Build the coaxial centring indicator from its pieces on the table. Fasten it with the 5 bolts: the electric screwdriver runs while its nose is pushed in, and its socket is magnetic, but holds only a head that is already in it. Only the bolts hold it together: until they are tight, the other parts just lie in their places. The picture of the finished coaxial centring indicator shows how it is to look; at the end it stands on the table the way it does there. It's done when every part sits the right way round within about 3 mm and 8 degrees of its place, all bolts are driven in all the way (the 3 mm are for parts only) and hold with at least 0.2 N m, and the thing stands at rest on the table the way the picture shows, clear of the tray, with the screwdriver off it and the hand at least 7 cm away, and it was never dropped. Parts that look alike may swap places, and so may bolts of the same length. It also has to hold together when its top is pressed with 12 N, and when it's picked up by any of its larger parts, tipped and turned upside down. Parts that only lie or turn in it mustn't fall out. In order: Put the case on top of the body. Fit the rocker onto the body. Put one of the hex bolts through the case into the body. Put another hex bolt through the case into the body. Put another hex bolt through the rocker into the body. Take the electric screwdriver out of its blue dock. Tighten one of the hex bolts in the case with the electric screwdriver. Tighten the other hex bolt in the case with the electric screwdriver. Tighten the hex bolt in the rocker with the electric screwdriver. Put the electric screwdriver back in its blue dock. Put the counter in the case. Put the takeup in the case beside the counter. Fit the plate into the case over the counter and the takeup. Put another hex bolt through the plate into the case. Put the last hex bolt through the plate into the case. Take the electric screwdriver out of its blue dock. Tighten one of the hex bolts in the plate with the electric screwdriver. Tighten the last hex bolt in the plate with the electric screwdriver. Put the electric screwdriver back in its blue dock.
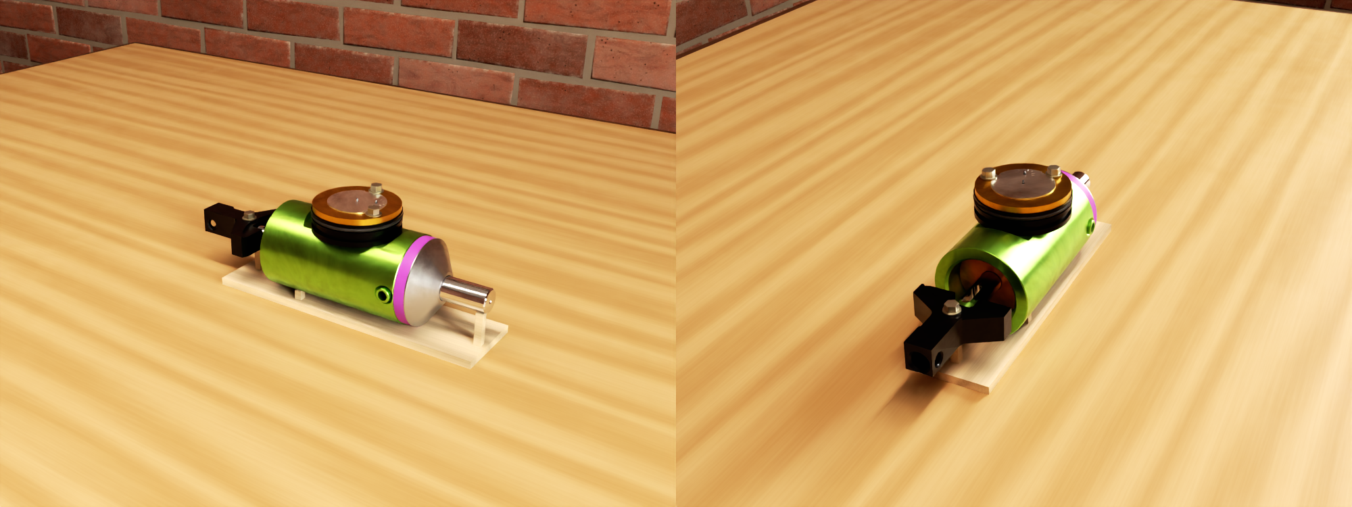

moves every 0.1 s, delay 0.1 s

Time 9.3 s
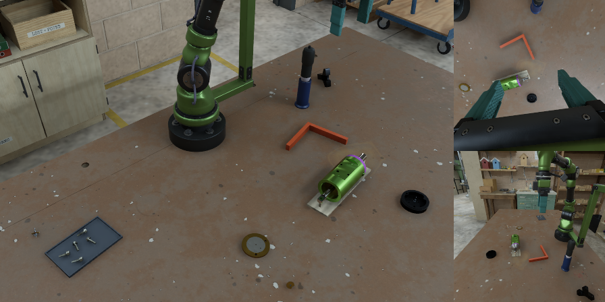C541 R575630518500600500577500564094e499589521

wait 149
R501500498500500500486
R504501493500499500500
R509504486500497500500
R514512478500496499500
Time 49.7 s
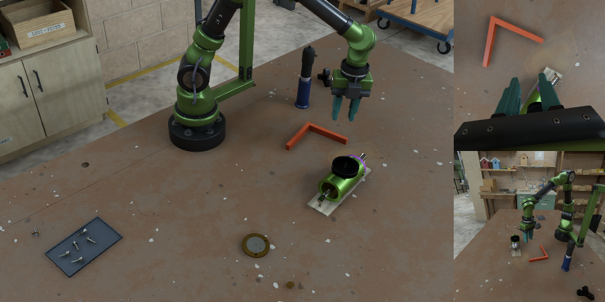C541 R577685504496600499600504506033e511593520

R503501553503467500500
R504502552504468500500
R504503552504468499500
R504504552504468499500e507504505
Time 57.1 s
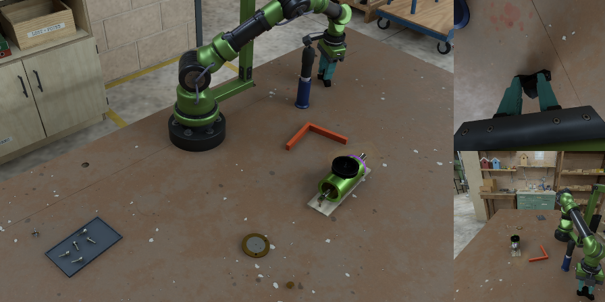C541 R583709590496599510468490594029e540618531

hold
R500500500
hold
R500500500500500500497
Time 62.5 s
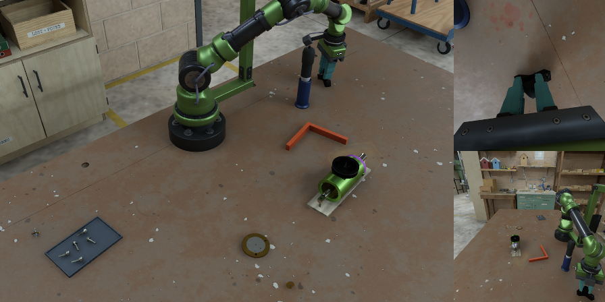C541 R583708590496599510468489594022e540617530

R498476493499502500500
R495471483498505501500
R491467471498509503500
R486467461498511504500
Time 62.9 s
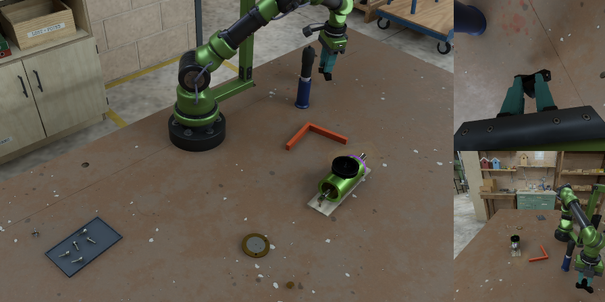C541 R581697583495600508475491596022e534610526

R484469455497513504500
R483471454496513505500
R484473452495514505500
R485476450495515505500
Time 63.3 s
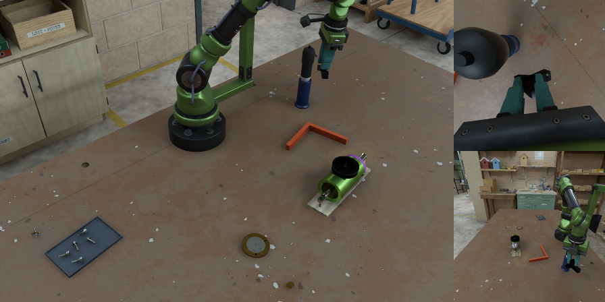C541 R574684564490599505494495600022e521599518

R488479449495517505500
R490482448494519505500
R492487446493520506500
R493492445492521506500
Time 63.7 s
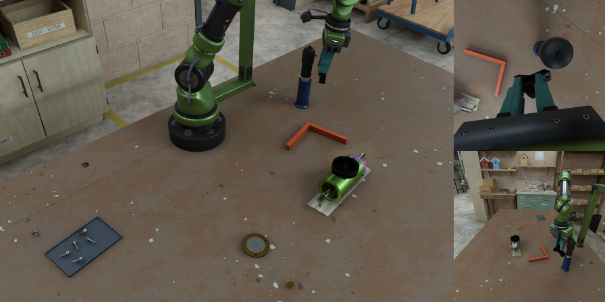C541 R569677542484599500521503598022e510593514

R495496444491523505500
R497499443490524505500
R496501443489525505500
R494502444489525505500
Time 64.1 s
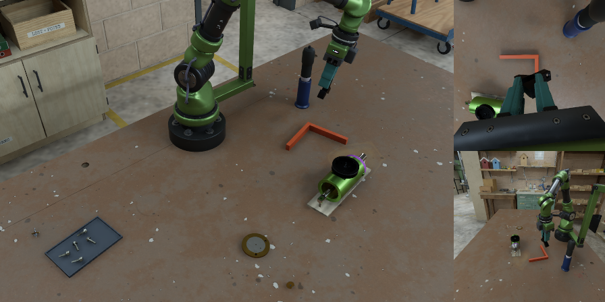C541 R567676518475597494552518583022e509593511

R490501444488524504500
R487501444487524503500
R483500445487524503500
R480500445487524503500
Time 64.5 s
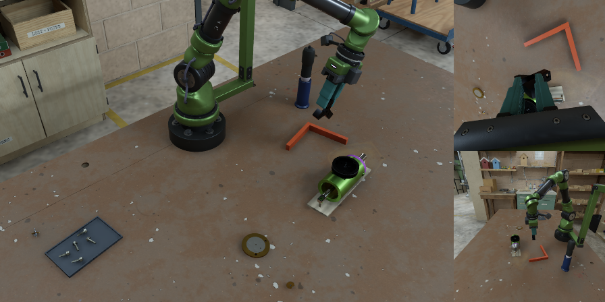C541 R562676494467594487576534555022e509593508

R477500447486524502500e496501489
R475501450485523502500
R472502452485523502500
R469502453484523501500
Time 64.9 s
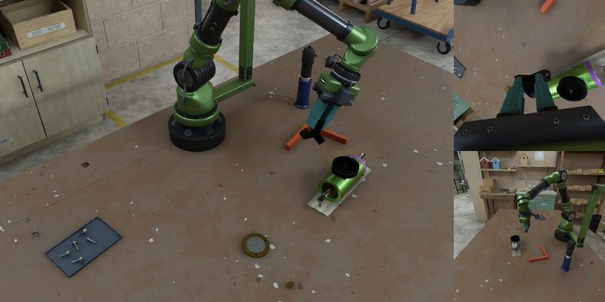C541 R551677473459589481588545517022e507594504

R467501455483522501500
R465501456483522500500
R462501458483522500500
R459501460483521500500
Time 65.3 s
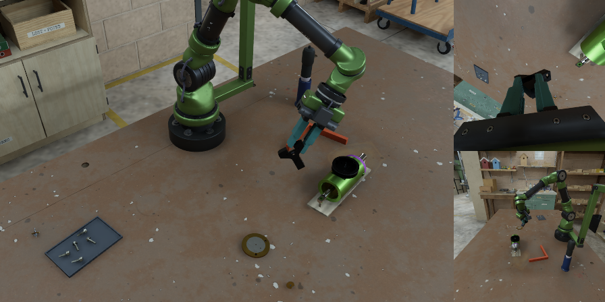C541 R535678454451583475587544476022e504593502

R457503463482520499500
R456506465482519499500
R458511467483518499500
R460517467484516498500
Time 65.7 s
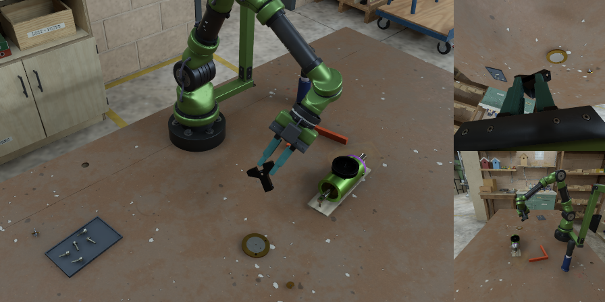C541 R517681439444577470575533443022e502593499

R463523468484515498500
R465528470485514498500
R467532471486512498500
R469534472487511498500
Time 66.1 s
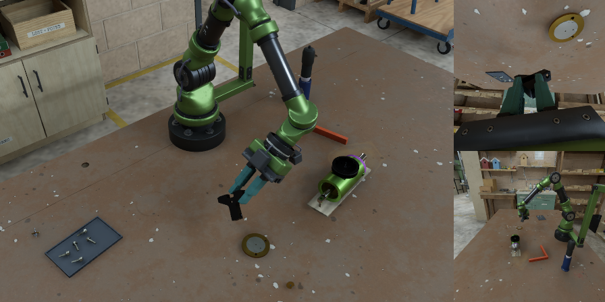C541 R501692425439572466562516423022e505597491

R474534474488510498500e510520472
R478532477489509498500
R484526484492506499500
R491520491495503500500
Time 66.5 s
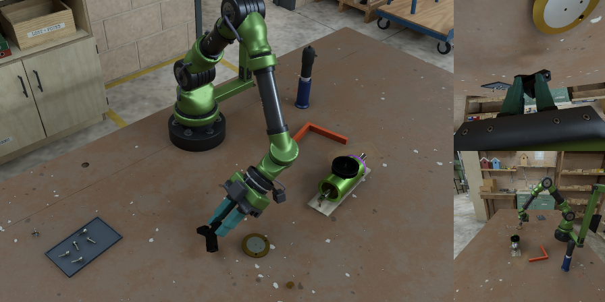C541 R491706416436567464551502414022e509605480

R497514496498501499500
R500511499500500498500
R503508501503500494500
R505505503507500490500
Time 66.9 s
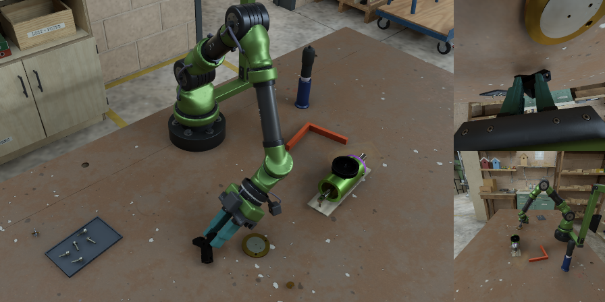C541 R491711415438570464550500413022e509607478

R506505503509500485500
R506506503510500483500
R506507503511500482500
R505507503511500482500
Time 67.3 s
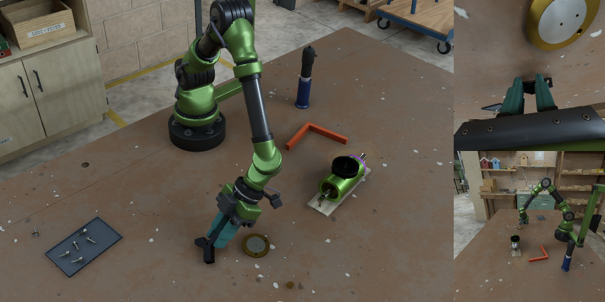C541 R493713417456586475550500413023e499604477

R504507503511500482500
R504506503511500482500
R503507502511500482500
R503507502511500482500
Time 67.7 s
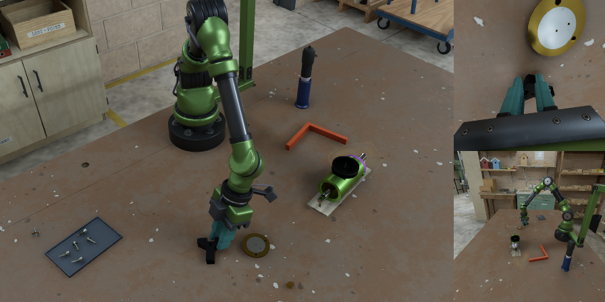C541 R495716418481598489550500413022e486603473

R502505501509500484500
R502505501507500487500e473508490
R502505501505500492500
hold
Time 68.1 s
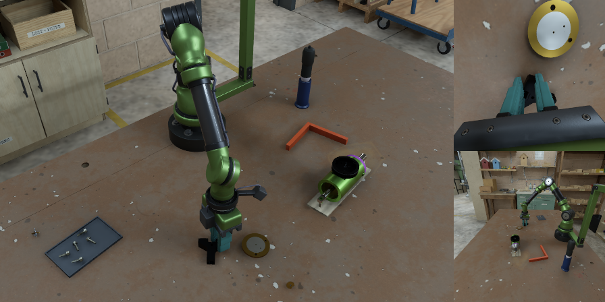C541 R496717418499600500550500413022e475605470

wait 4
R501503501500499500515
R501503501500499500507
hold
hold
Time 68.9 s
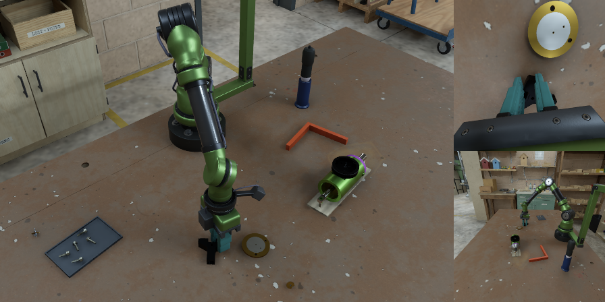C541 R496717418500600500550500413030e475605470

hold
hold
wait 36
R500496500
R501489500500500500503
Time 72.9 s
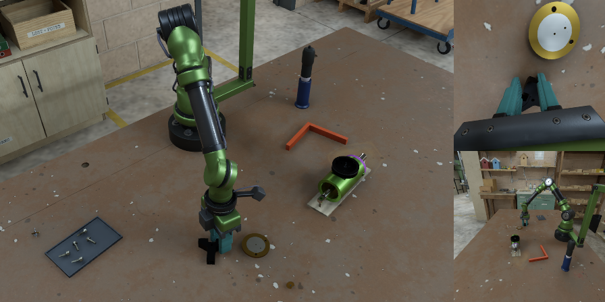C541 R496717418500600500550500414029e475605470

R500484499500496500500
R498484497500490500500
R496487493500482500500
R495489490500475500500
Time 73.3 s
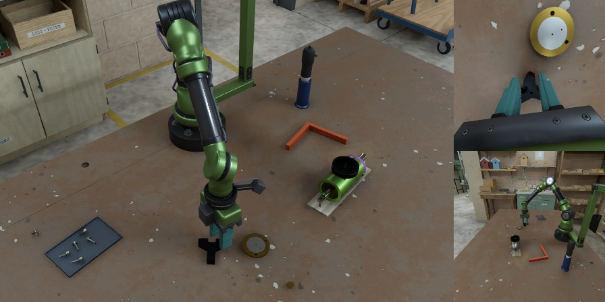C541 R496711417500600500559500419032e474603472

R494491489501470500500
R494492489501468500500
R494493489500468500500
R494493489500469500500
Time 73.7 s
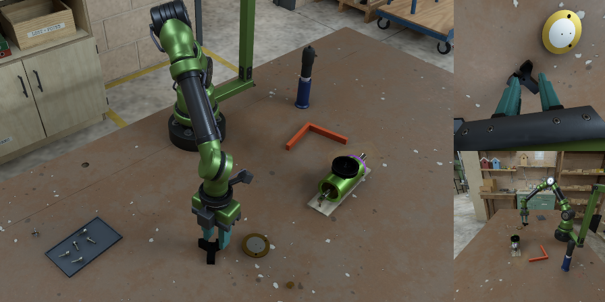C541 R493707413500600500588500452032e470605471

R495496489500471500500
R496501490500474500500e499505495
R497505493500481500500
R498508496500488500500e504504495
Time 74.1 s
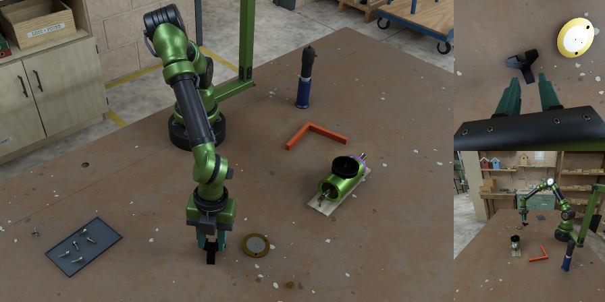C541 R491706408500600500600500490032e468607469

R498508498
R500506499500498500500
R500504500
R500502500
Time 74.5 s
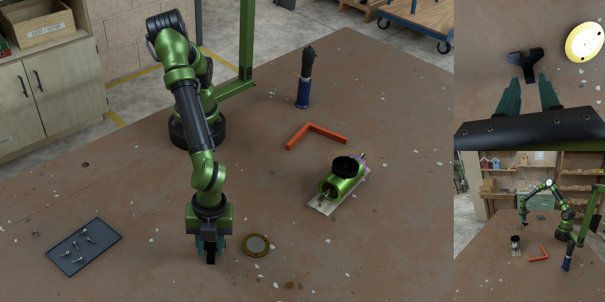C541 R491709407500600500600500498032e469608468

hold
hold
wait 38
R500502501
R501506501500501500500
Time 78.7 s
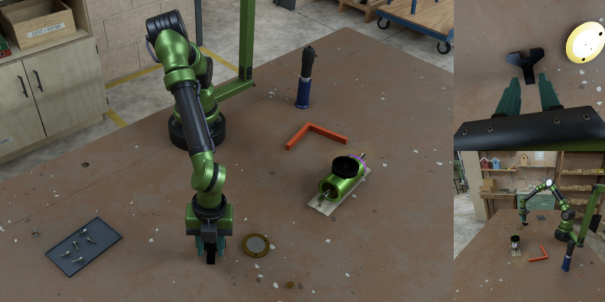C541 R491710407500600500600500498032e469608468

R501510501
R500512501
R500512501
R500510500
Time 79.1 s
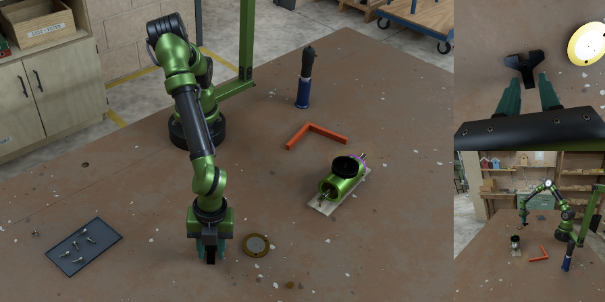C541 R491714408500600500600500497032e469610466

R500507500
R499504500
R500502500
hold
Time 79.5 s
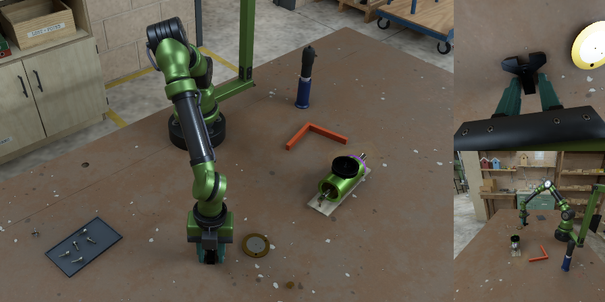C541 R491717408500600500600500497032e469611465

hold
R500500500499501500468
hold
R500500500500500500500
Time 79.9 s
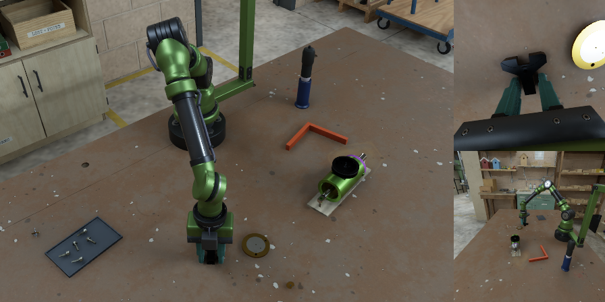C541 R491717408500600499600500496032e470611465

hold
hold
hold
hold
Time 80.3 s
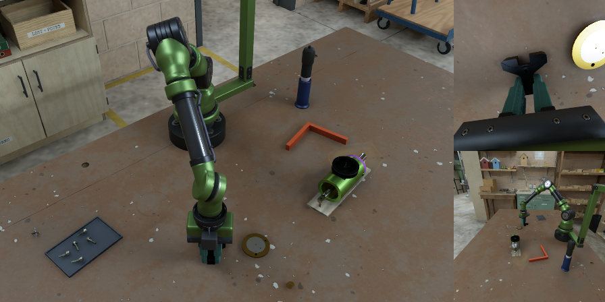C541 R491717408500600500600500497018e470611465

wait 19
R500496500
R500488500
R502477500
R506467503500502500500
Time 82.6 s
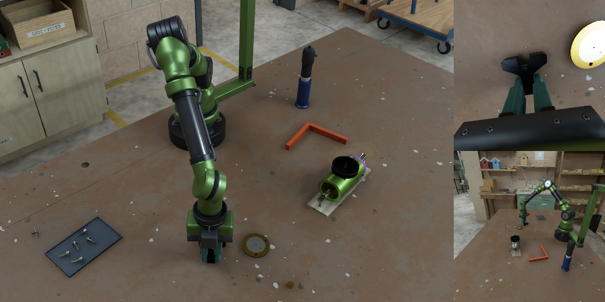C541 R491714408500600500600500497018e470608467

R515465509500505500500
R530470517500510500500
R541478523501513500500
R546485525501515500500
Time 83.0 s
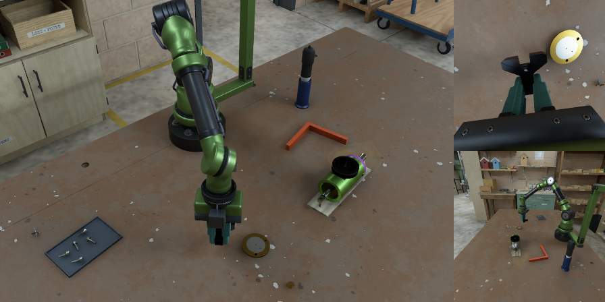C541 R500700413500600499599500486018e476601475

R547489525500516500500
R548491525500516500500
R549493525500516500500e518497507
R550497526500516500500
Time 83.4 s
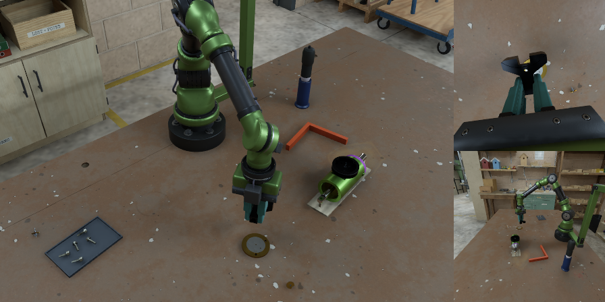C541 R520696424499600500593500464018e485598480

R550502526500516500500
R549506526501515499500
R545510524500514499500
R540515520500513499500
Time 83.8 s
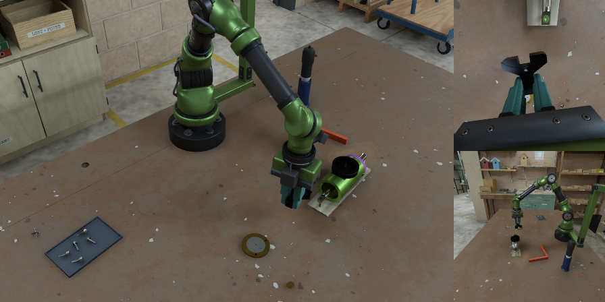C541 R541697434499600500583501444018e495600480

R530517515500510500500
R518514508500506500500
R508510503
R502506502
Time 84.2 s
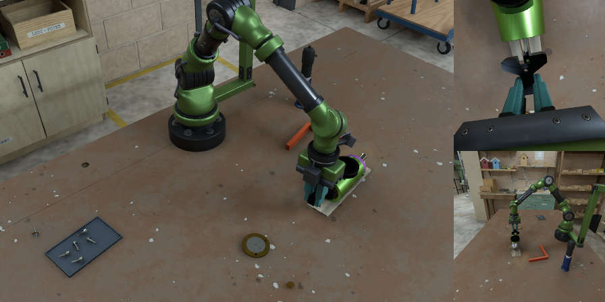C541 R552704440499600500575501434018e502603479

R500503501
R500501500
hold
hold
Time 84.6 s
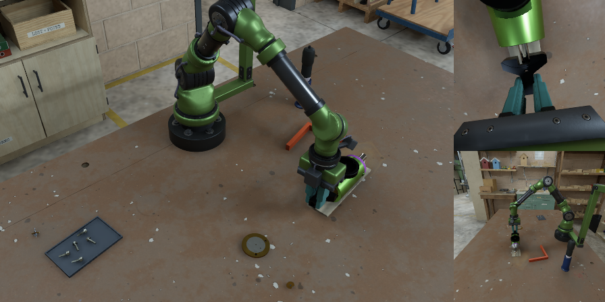C541 R552705440499600500575500434018e502603479

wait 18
R501501500500501499500
R501502500
R500504500
R500504500
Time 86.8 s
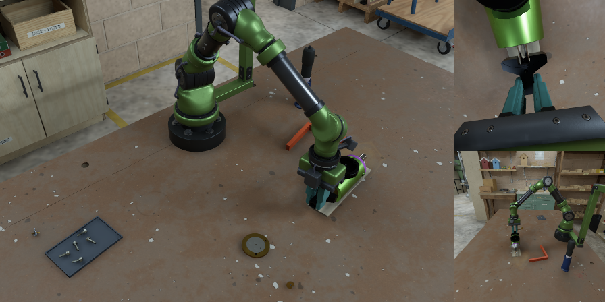C541 R553706440500600499574500433018e502604478

R500504500
R500504500
R500503500
R500502500
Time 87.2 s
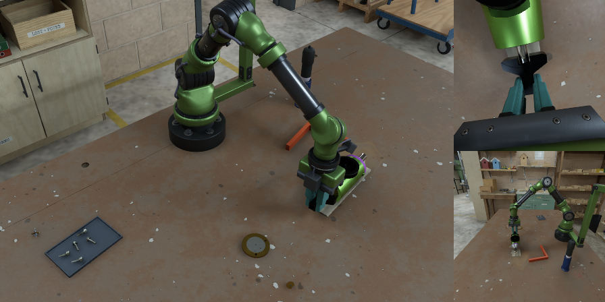C541 R553708440500600500575500433018e502604477

R500502500
hold
hold
R500501500
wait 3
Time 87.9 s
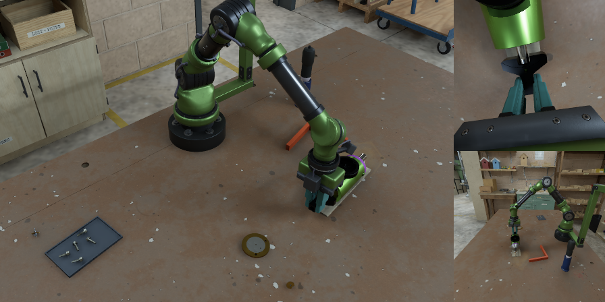C541 R553709440500600500575500433018e503605477

hold
hold
hold
hold
hold
hold
hold
hold
hold
hold
hold
hold
hold
hold
R500501501500500500500
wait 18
R500501501500500500514
R500501501500500500509
hold
hold
hold
hold
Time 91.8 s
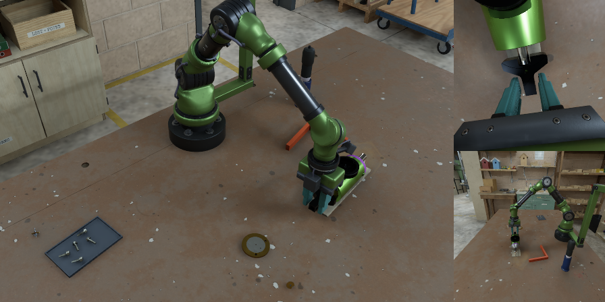C541 R553709440500600500575500433027e503605477

hold
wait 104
R500497500
R500490500
R498483500500500500492
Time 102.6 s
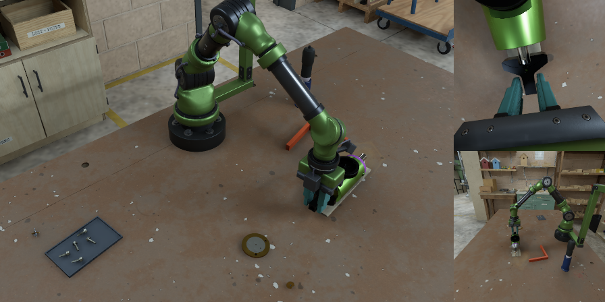C541 R553707440500600500574500433027e502604478

R491478498500501500500
R480478494500503499500
R467484489499504499500
R457490485499505499500e474489507
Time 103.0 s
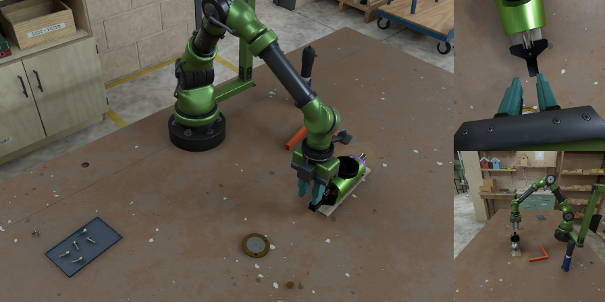C541 R545699438501600499572498431019e496599483

R452494484499506499500
R450495484499507498500
R448496484499506498500
R447497484499506499500
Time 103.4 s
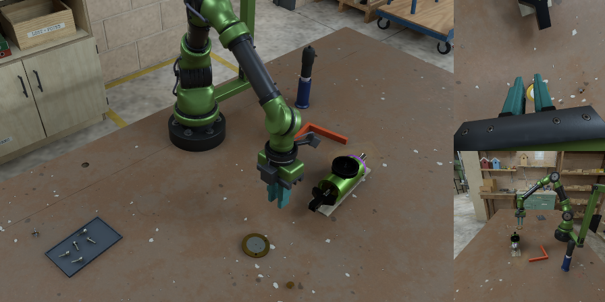C541 R523696431504600497565495424019e485595486

R448499487499506499500
R449499488499507499500
R449499488499506498500
R449499488500506498500
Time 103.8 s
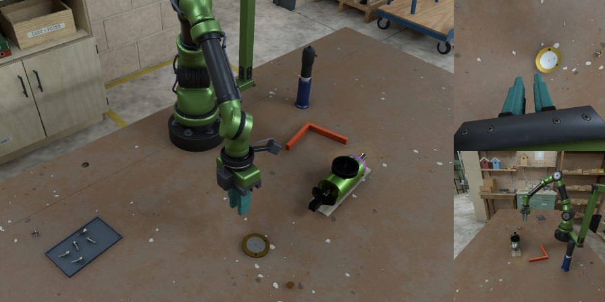C541 R501696426506600495558492419019e478593489

R448499489500506499500
R447500490499506499500
R447502490499506498500
R448504489499507498500e492504493
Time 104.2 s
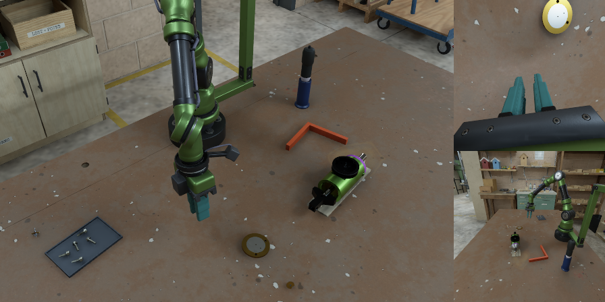C541 R479696421508599494550490414019e471594488

R448504488499507498500e497506489
R449504488499506498500e495508487
R449505488499506498500e492510484
R449507488499506499500e492512481
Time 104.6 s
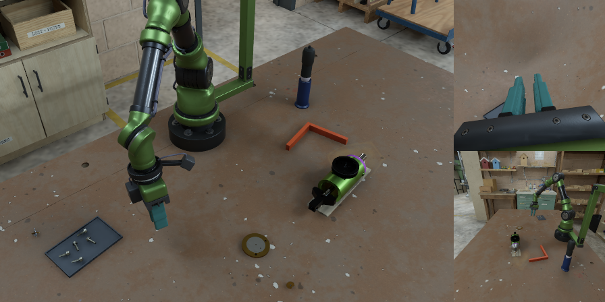C541 R457698416511599491541487410019e468597483

R449508488500506499500e490515478
R449510487500506498500e489519476
R450511486499506498500e489522474
R453513487499506498500e490525474
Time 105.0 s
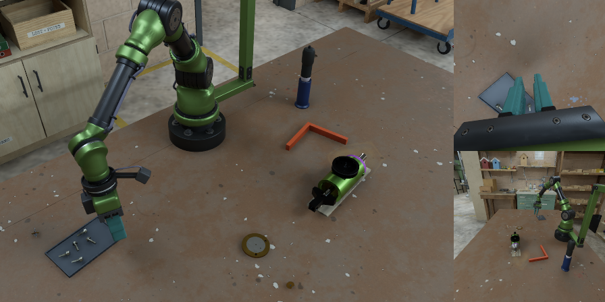C541 R435702411513599490533486407019e464605472

R460515489499505499500e491526475
R470516491499504499500e493523480
R483514494
R493511497500501500500
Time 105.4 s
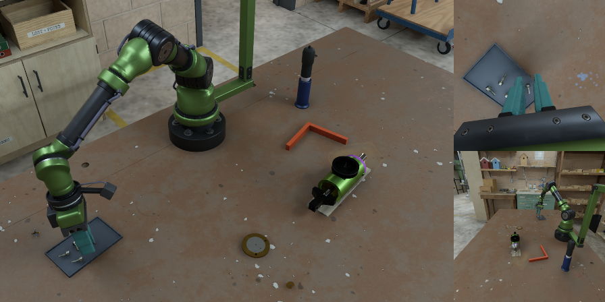C541 R422708407515598488527485405019e460614464

R498507499e501505495
R499504500
R500503500
hold
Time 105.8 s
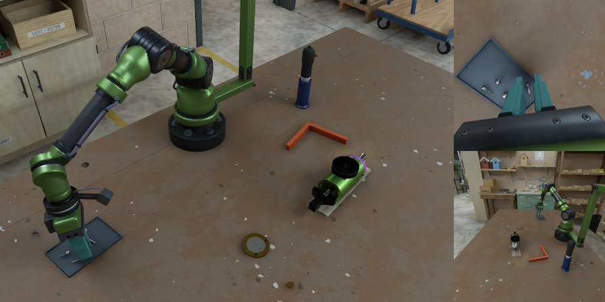C541 R421710407514598488527485405019e460616462

hold
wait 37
R500501501500500500496
R500505502
R501509502500501500500
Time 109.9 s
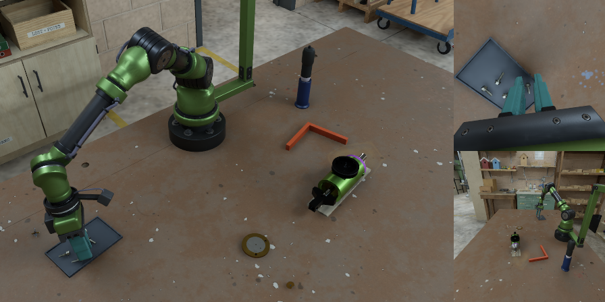C541 R422711407514598488527485405019e460616462

R501510502500501500506
R501508501
R500507500
R499506500
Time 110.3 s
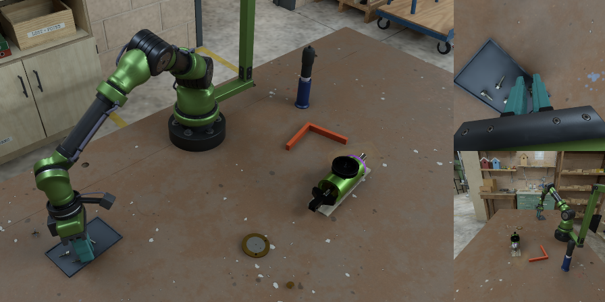C541 R422714408514598488526485405015e460617462

R499504500
R500502500
hold
R501500500500500500485
